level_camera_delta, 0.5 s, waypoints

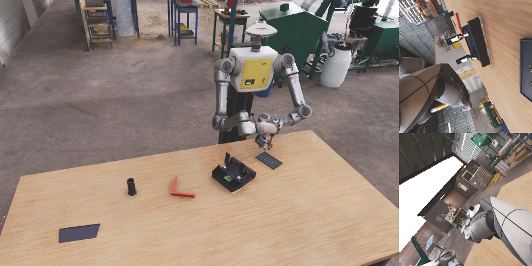R 502 809 1286, 66 -1 75, 75 -2 -66, 0, tips 22 61 116, 21 38 77, 6 37 76, -10 33 70. L 459 989 1233, 47 24 -85, 87 3 49, 0, tips 19 -46 122, 20 -56 123, 7 -48 70, -11 -46 62. Base. Camera 1892, 2 58 81, 100 -4 0

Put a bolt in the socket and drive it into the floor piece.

R480487472498510501500t501508496i500509484m500509486r500511487 L493498513500500500501t500496499i500503497m500500500r500500500 B500500500
